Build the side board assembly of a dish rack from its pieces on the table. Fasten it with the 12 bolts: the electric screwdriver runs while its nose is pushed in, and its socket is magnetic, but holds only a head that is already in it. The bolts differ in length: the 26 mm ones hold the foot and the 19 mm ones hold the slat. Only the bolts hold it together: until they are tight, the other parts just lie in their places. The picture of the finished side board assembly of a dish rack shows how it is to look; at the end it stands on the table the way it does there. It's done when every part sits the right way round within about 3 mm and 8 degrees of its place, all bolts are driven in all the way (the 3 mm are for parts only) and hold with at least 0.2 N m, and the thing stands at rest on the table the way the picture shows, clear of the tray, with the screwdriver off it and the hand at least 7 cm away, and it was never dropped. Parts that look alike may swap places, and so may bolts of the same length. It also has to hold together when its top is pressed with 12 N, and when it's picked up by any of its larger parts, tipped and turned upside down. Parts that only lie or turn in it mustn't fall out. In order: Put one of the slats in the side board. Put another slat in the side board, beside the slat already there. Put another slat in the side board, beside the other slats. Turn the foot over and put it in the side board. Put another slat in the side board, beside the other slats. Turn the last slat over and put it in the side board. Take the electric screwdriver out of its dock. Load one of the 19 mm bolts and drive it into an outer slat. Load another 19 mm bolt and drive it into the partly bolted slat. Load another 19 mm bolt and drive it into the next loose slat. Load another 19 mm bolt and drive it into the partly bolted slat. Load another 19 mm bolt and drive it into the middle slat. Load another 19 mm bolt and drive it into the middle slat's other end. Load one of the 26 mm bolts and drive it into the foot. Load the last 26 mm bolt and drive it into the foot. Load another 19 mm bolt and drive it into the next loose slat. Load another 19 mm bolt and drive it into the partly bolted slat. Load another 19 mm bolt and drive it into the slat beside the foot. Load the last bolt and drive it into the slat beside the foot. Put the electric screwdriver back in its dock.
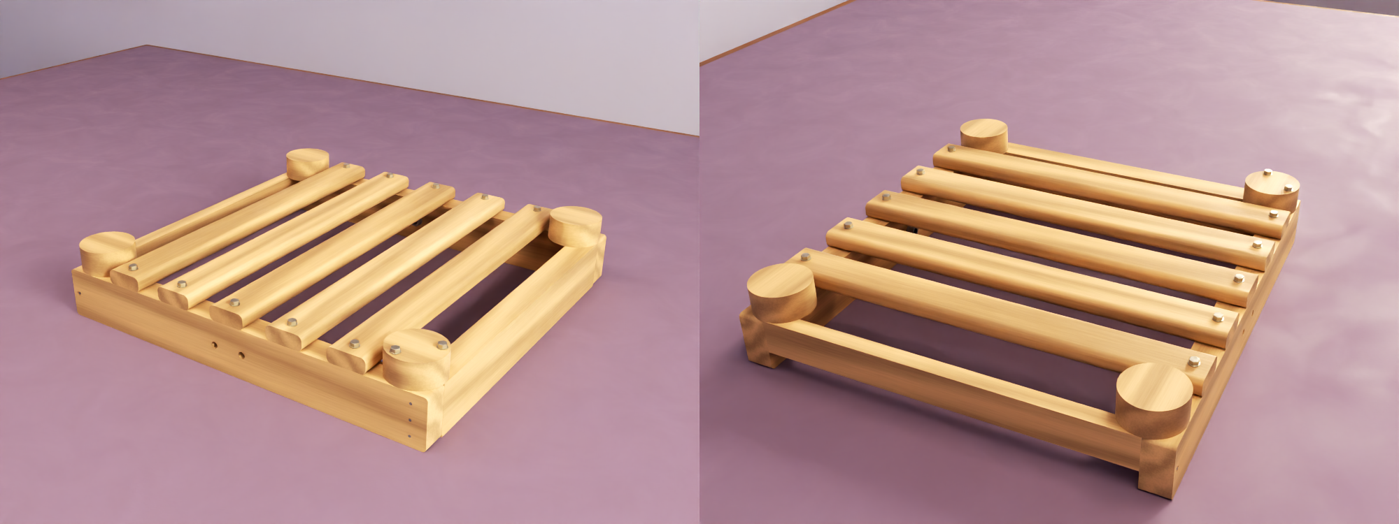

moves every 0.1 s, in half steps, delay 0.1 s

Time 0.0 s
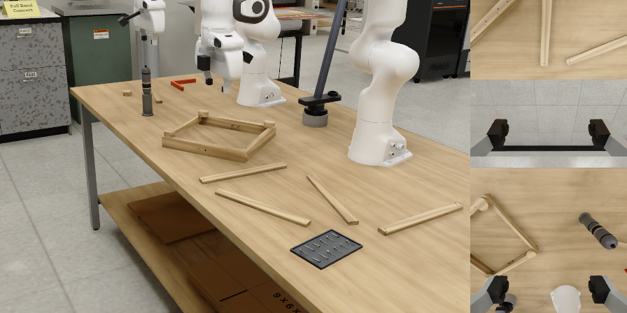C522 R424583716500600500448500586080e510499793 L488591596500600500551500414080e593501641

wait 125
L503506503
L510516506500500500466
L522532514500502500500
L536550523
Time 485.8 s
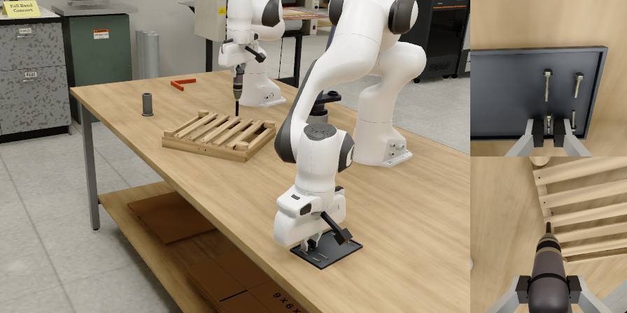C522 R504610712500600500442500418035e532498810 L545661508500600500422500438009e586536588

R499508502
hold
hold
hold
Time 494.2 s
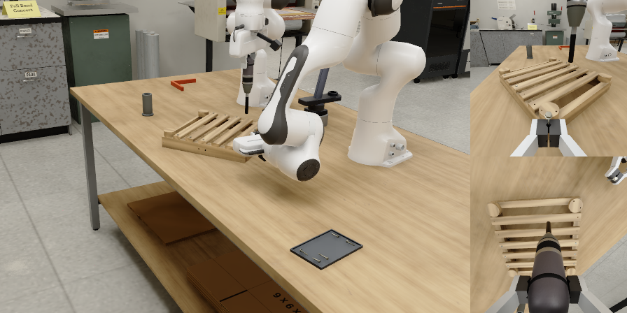C522 R512589657501600501454501411035e516504774 L517633621456500590590500544001e581524601

R514478401497494500500
R516476402497496500500
R513480408497496500500
R511484417498496499500
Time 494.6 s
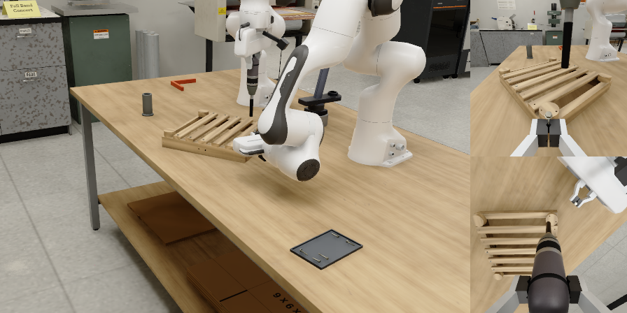C522 R515584634501600500458500409035e511517754 L517633621456500590590500544001e581524601

R507494437
R504502456499498502500
R503506476
R502506491
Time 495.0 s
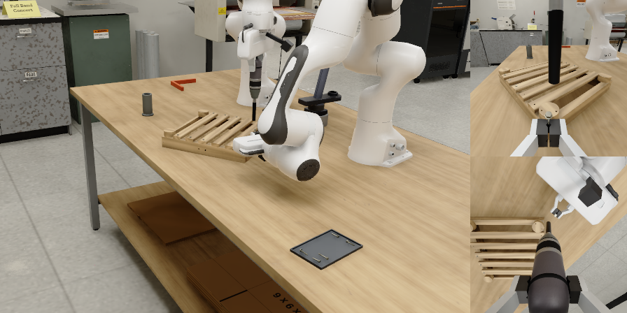C522 R516584624501600500459500409035e511525745 L517633621456500590590500544001e581524601

hold
hold
hold
hold
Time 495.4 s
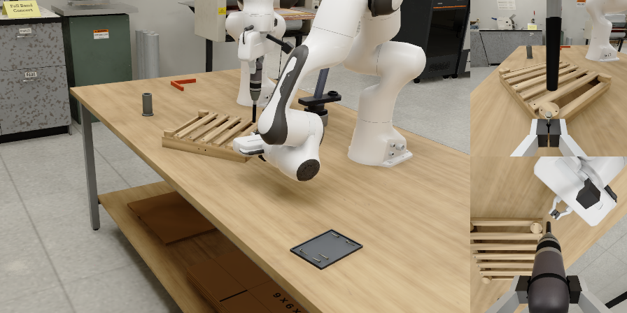C522 R516585624501600500459500409035e511526744 L517633621456500590590500544001e581524601

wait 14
R501502496
R502506489
R503512484
R504514483
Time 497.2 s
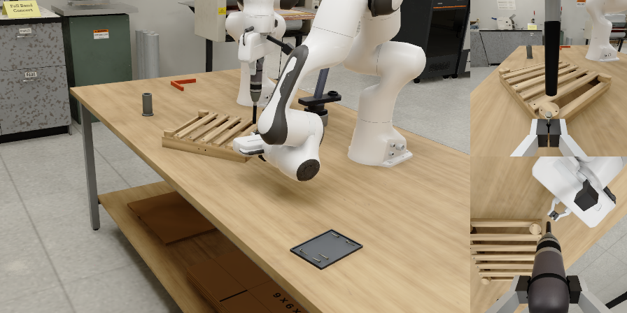C522 R516586623501600500459500409035e511527743 L517633621456500590590500544001e581524601

R505512485
R504506493
R501502498
R500502500
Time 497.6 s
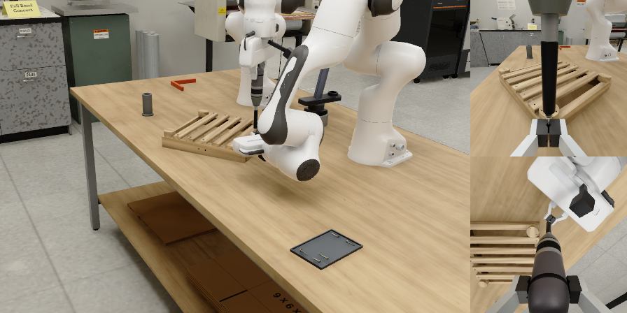C522 R517589620501600500459500409035e512530740 L517633621456500590590500544001e581524601

hold
R499502502
R500502500
R500502500
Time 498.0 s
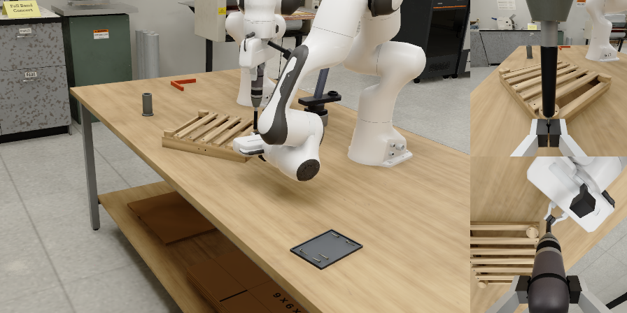C522 R517589620501600500459500409035e512530741 L517633621456500590590500544001e581524601

R500504500
R500504500
R500508500
R501512498
R501516498
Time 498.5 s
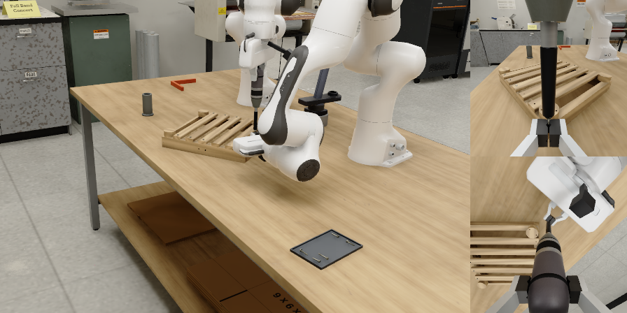C522 R517590620501600500459500409035e512530740 L517633621456500590590500544001e581524601

R501514498
R500512500
R500510500
R500504500
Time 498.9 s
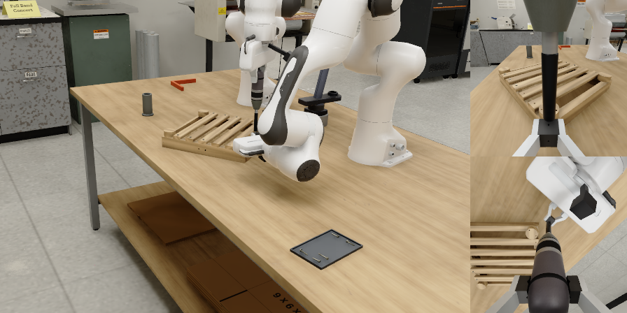C522 R517591620500600500459500409035e512531740 L517633621456500590590500544000e581524601

R500496500
R500494500
hold
hold
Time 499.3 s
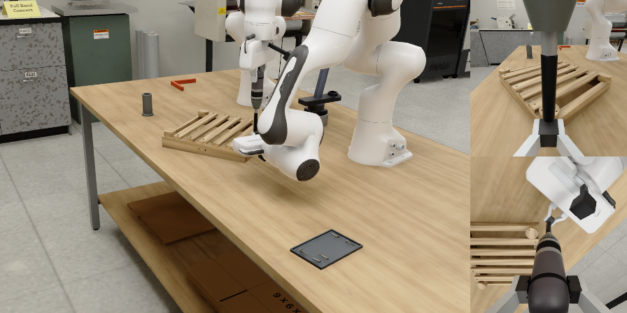C522 R517590620500600500459500409035e512531740 L517633621456500590590500544000e581524601

hold
hold
hold
hold
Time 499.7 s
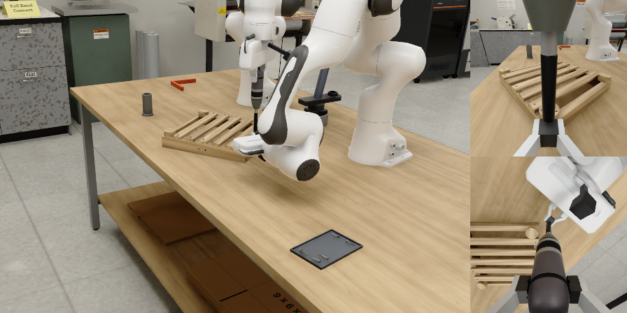C522 R517590620501600500459500409035e512531740 L517633621456500590590500544000e581524601

hold
hold
hold
hold
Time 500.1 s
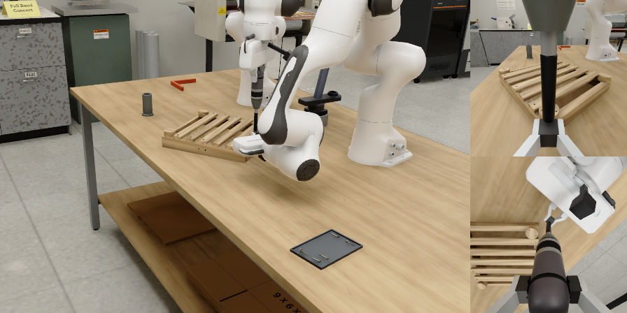C522 R517591620501600500459500409035e512531740 L517633621456500590590500544000e581524601

hold
L500500500500500500514
L500500500500500500512
hold
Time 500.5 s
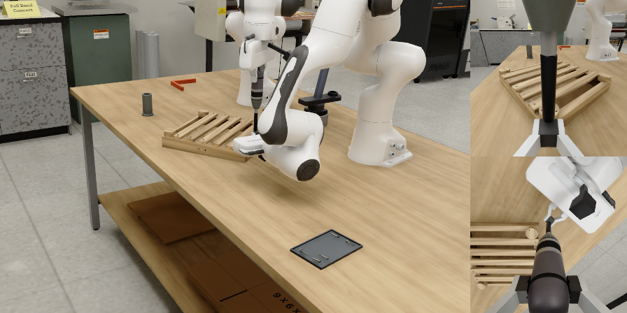C522 R517591620501600500459500409035e512531740 L517633621456500590590500544000e581524601

hold
hold
R500496500 L502500494
R502492501500502500500 L505500488499500502500
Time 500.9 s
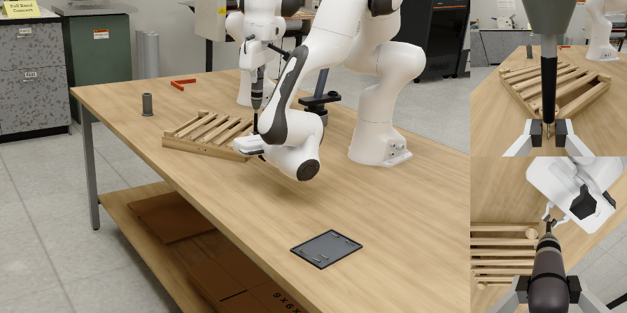C522 R517591620501600500459500409035e512531740 L517633621456500590590500544012e581524601

R498492511500510500500 L512502471491502508505
R494496522500520500500 L518506452480502514500
R487502539500536500500 L524510426464504527500
R485508554500550500500 L528514410449508538497
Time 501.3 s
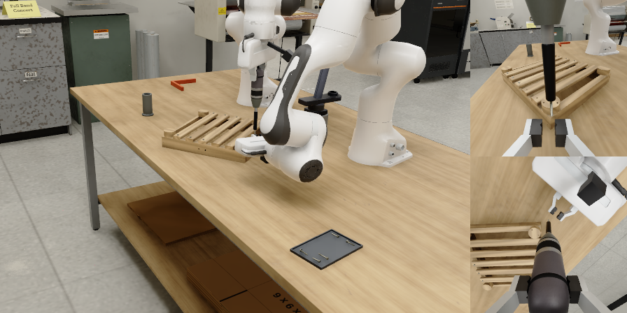C522 R517590622500600500453500412035e512528742 L519633615457504590590508543016e583524600

R483514562500556500500 L529516396437512546500
R483520562501554498500 L531518391430518550500
R488522550501544498500 L531518391427524551500
R492518533500530500500 L531516391427530548500
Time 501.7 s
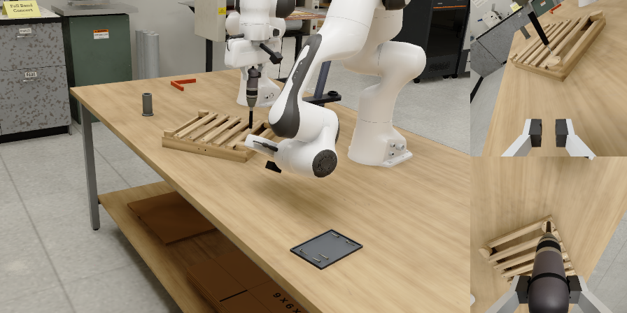C522 R514594634501600499423500436035e512518752 L525637594459528587583551523013e587521600

R497514519500516500500 L529516390429536545500
R499508507 L529518390432542542500
R499504502 L532518390433548540500
L532518390435552536500
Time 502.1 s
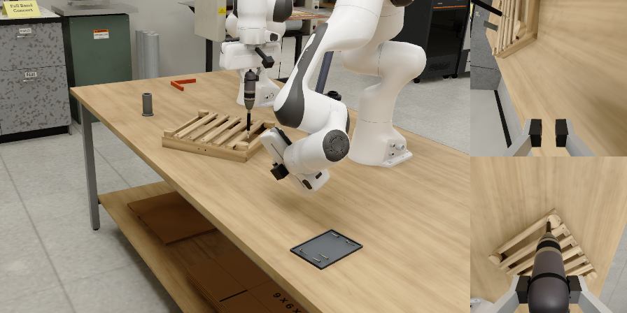C522 R513597639501600499414500449035e512515756 L532641568466560573554576464013e590520600

L529518390436556532500
L529518390438560529500
L530518389439566524500
L532518387442568518500
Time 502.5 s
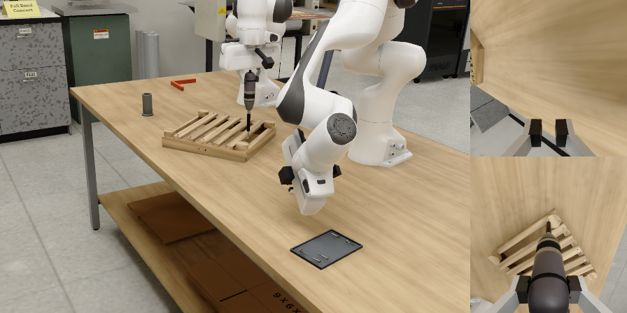C522 R512597639501600499414500449035e512515756 L539644545476581553511556418013e591522597

L530516389446572514500
L532516390448574511500
L530516389451576505500
L531518391453576499500
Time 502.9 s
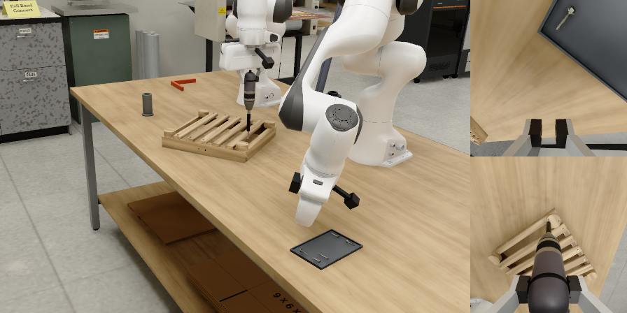C522 R512597639501600499414500449035e512515756 L546647522488595528459521411013e591527593

L529520403459568496500
L523520419466558494500
L514520444477540493500
L508516470485522495500
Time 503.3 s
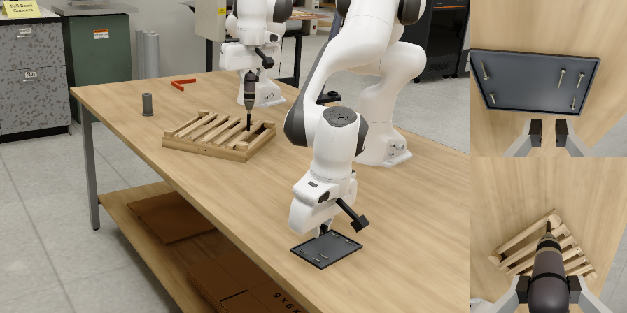C522 R512597639501600499414500449035e512515756 L551651502498600505422502438013e590533588

L503510487491508498500
hold
L499502502500500500500
hold
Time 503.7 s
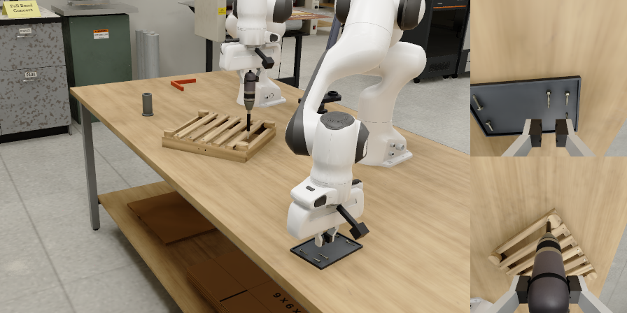C522 R512597639501600499414500449035e512515756 L552653500500600500418500443013e590534588

hold
hold
hold
hold
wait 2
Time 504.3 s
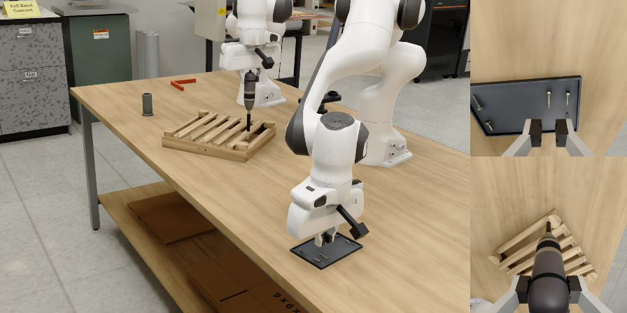C522 R512597639501600499414500449035e512515756 L552653500500600500418500443013e590534588

hold
hold
hold
hold
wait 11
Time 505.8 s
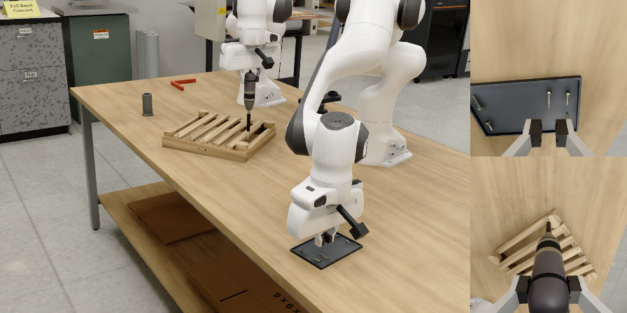C522 R512597639501600499414500449035e512515756 L552653500500600500418500443013e590534588

hold
hold
hold
hold
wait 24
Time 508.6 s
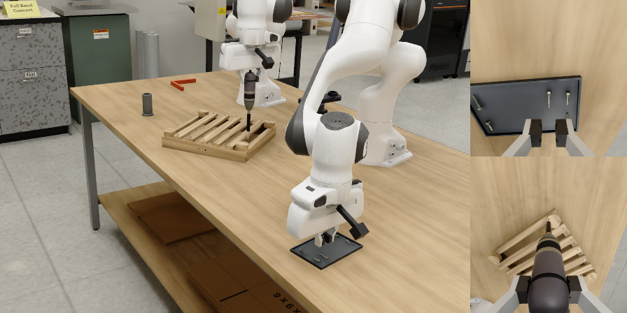C522 R512597639501600499414500449035e512515756 L552653500500600500418500443013e590534588

hold
hold
hold
hold
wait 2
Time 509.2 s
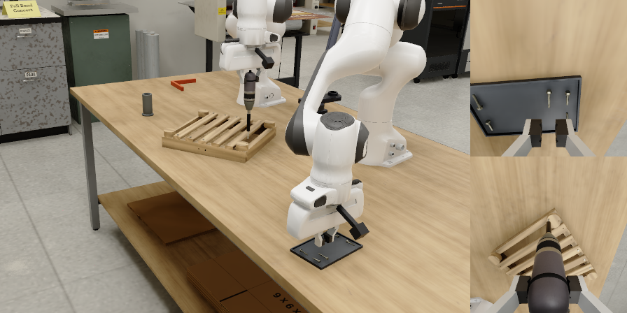C522 R512597639501600499414500449035e512515756 L552653500500600500418500443013e590534588

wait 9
L500502500500500500497
R500502500 L500510500
R499506502 L501520498500498500507
R497512503 L501530498
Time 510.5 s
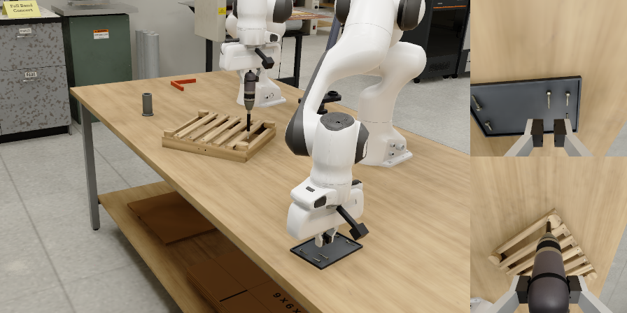C522 R512598639501600499414500449035e512515756 L552654500500600500418500443010e590535587

R496512505 L501532498500498500500
R497510503 L500526500
R499506502 L500514497
R500504500 L500508497
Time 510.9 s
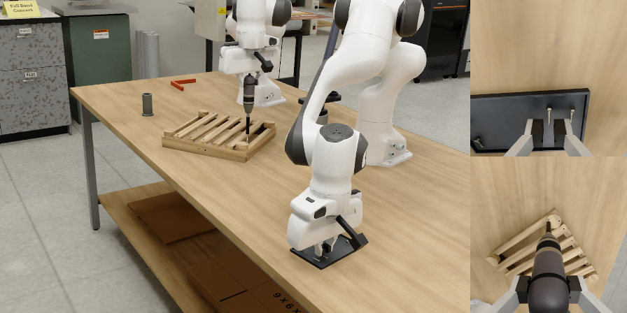C522 R512601640501600499414500449035e512515755 L552660500500600501419500441010e589538585

hold
R500502500 L500504500
L499504502
R499502502
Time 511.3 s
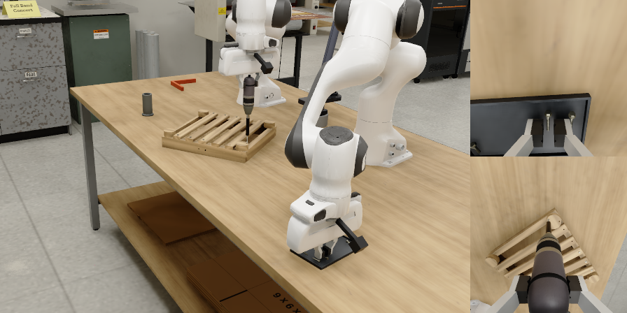C522 R512601640501600499414500449035e512515755 L552661499500600500419500442010e589539585

R498500499500502500500 L500502500
R498500499500516500500
R500500500500530500500
R502500501500536500500
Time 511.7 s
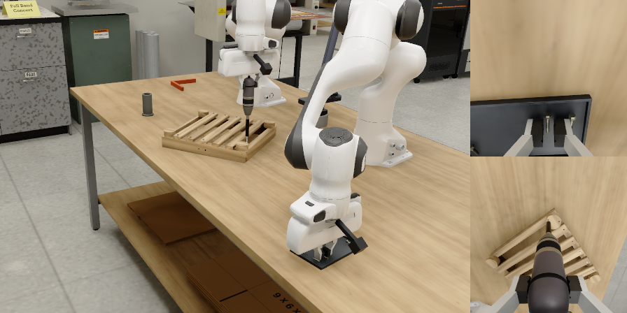C522 R512602640501600499412500453035e512516755 L552661499500600500419500442010e589539585

R503500500500536500500
R503502500500536500500
R500502500500534500500
R500500500500522500500
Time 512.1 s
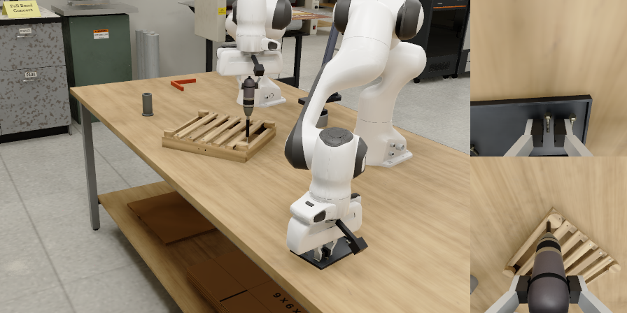C522 R512603640500600499402500481035e513515755 L552661499500600500419500442010e589539585

hold
hold
hold
hold
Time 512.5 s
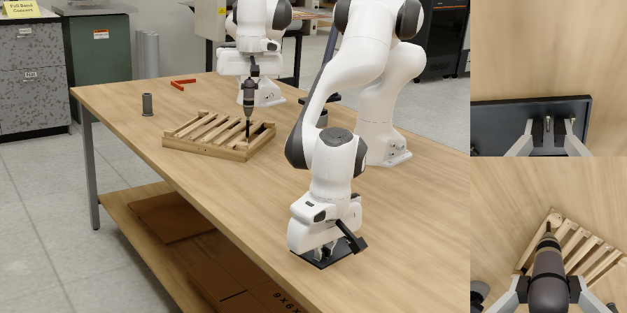C522 R512603640500600499401500488035e513515755 L552661499500600500419500442010e589539585

hold
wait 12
L500502500
hold
hold
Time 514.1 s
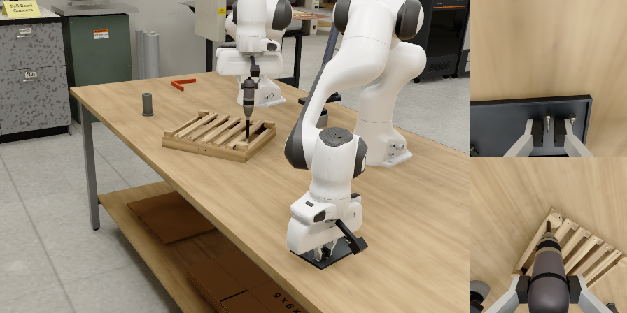C522 R512603640500600499401500487035e513515755 L552661499500600500419500442010e589539585

hold
hold
hold
hold
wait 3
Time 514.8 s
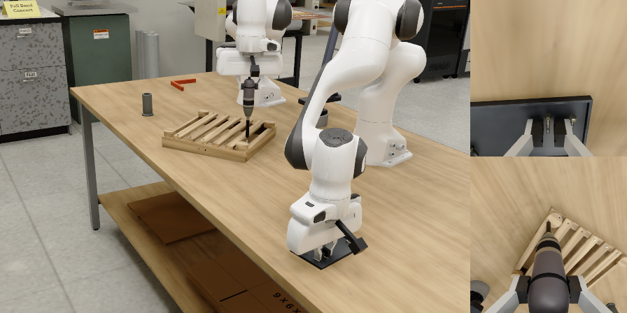C522 R512603640500600499401500487035e513515755 L552661499500600500419500442010e589539585

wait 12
R500500500
R499504502
R499508502
R500512500
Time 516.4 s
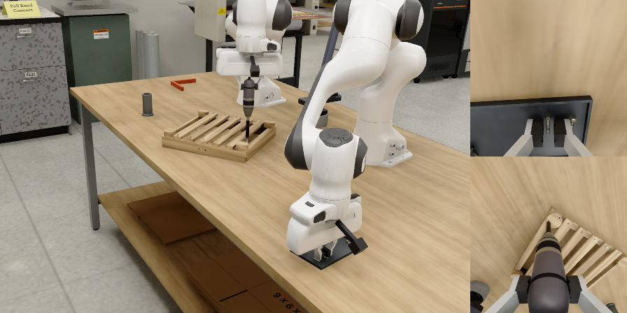C522 R512603640500600499401500487035e513515755 L552661499500600500419500442010e589539585

R500514500
R500512500
R500508500
R500508500
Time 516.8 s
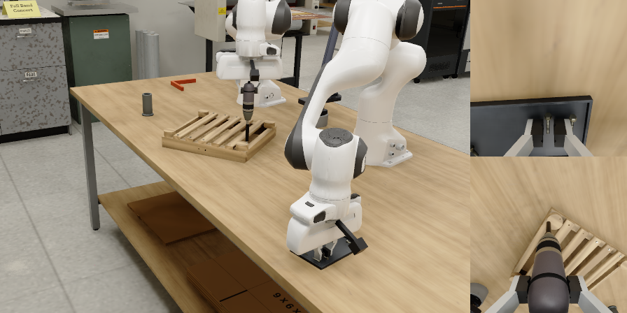C522 R512607640500600499401500487035e513516754 L552661499500600500419500442010e589539585

R500508500
R500512500
R500514500
hold
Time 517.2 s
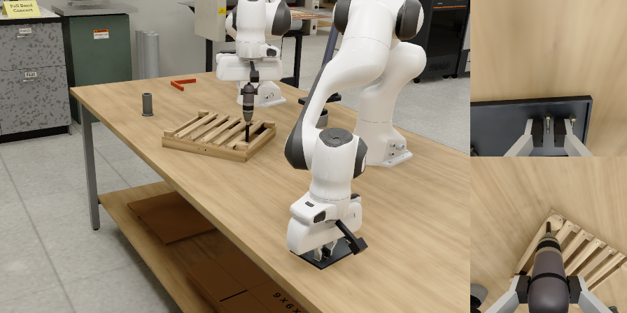C522 R512607640500600499401500487035e513517753 L552661499500600500419500442010e589539585

hold
R500510503
hold
hold
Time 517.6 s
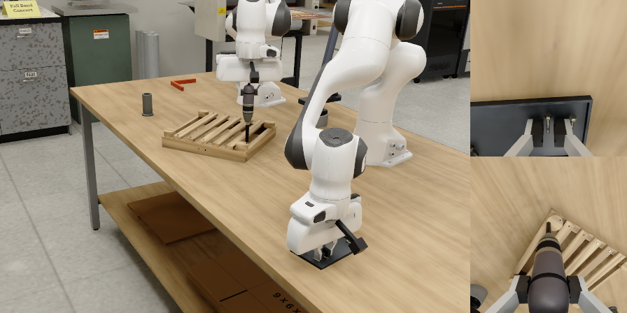C522 R512608640500600499401500487035e513517753 L552661499500600500419500442010e589539585

hold
hold
hold
hold
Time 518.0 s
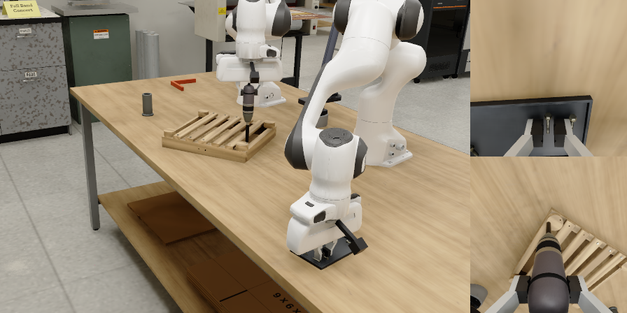C522 R512608640500600499401500487035e513517753 L552661499500600500419500442010e589539585

R499512502
hold
hold
hold
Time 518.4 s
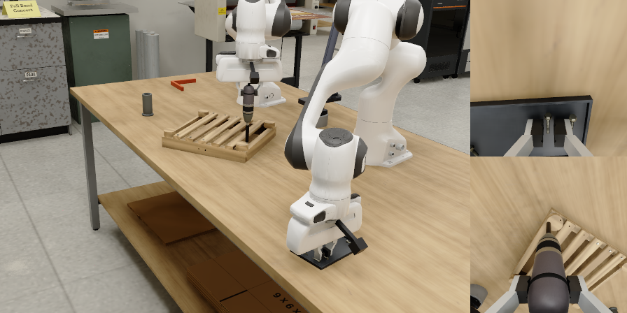C522 R512608640500600499401500487035e513517753 L552661499500600500419500442010e589539585

hold
hold
R502510501
hold
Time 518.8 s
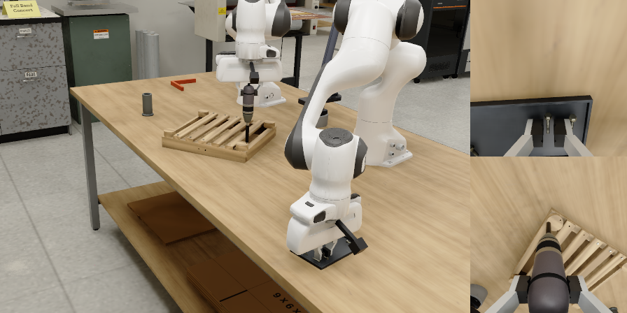C522 R512608640500600499401500487035e513517753 L552661499500600500419500442010e589539585

hold
R499510502
hold
hold
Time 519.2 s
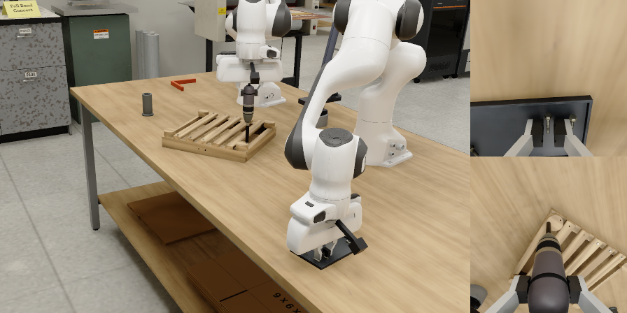C522 R512608640500600499401500487035e513517753 L552661499500600500419500442010e589539585

hold
hold
R500510500
hold
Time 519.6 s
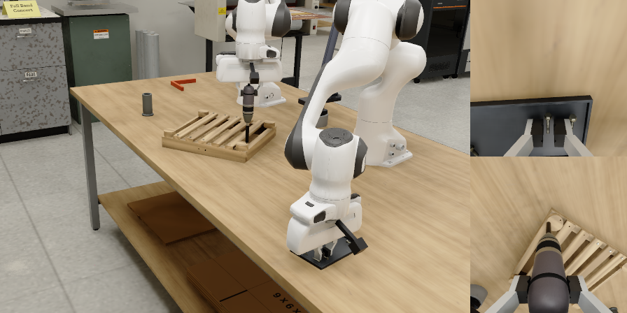C522 R512608640500600499401500487035e513517753 L552661499500600500419500442010e589539585

hold
hold
hold
hold
